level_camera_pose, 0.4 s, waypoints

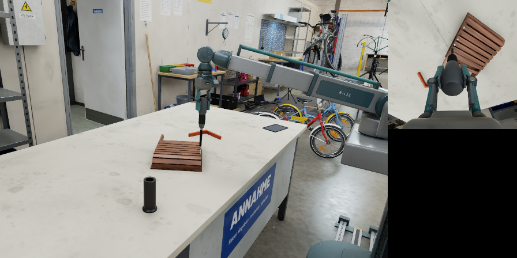R 53 299 1232, -1 100 -1, -88 -1 -48, 36. Base. Camera 540, 1 31 95, 100 -4 0
R513575558499600499412499452036 B500500500

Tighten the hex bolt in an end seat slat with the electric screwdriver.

R513575558500600499412499452027
